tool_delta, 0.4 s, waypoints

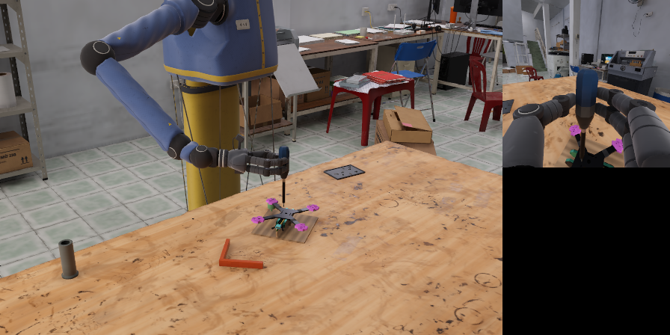R 99 664 1665, 100 6 -3, -3 0 -100, 28, tips 0 -27 176, 15 24 178, -15 24 178. Base. Camera 893, 0 38 93, 100 0 0

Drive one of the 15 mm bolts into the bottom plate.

R492500501500499501485t500523491i500482494m500481493 B500500500
